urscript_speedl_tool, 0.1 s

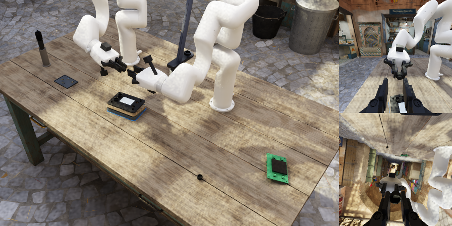R -224 853 1313, 76 22 -61, 59 16 79, 21. L -149 833 1235, -78 4 63, 63 1 78, 30. Camera 1878, 0 65 76, 100 0 0

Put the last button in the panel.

speedl(in_tool([0.071, 0.053, 0.064, -0.30, 0.89, -0.66]), a=5) # right
rq_move(227) # right
speedl(in_tool([-0.098, -0.041, -0.186, -0.02, -0.61, 0.21]), a=5) # left
rq_move(156) # left
